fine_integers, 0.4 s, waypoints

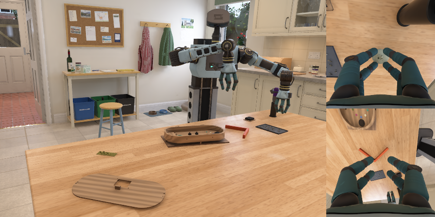R 530 -153 1007, 0 9 -100, -100 -1 0, 29, tips 19 -22 131, 19 23 131, -19 23 131, -19 -23 131. L 435 300 831, 0 0 -100, -34 94 0, 10, tips 19 13 131, 19 -14 131, -19 -14 131, -19 13 131. Base. Camera 1736 -865 1228, -93 27 -25, 27 96 2
52966,-15297,100736,-21859,21681,923,2895,1856,-2245,13128,1857,2271,13110,-1857,2258,13115,-1857,-2259,13116,43515,30003,83060,5471,-30915,-37,1041,1909,1271,13098,1857,-1391,13123,-1857,-1391,13125,-1857,1308,13123,0,0,0

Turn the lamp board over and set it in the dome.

52980,-15312,100722,-21856,21677,922,2968,1857,-2262,13132,1857,2286,13145,-1857,2222,13103,-1857,-2223,13104,46288,27364,81722,5472,-30909,-40,0,1862,896,12915,1857,-835,12934,-1857,-832,12933,-1857,760,12939,1,0,-1
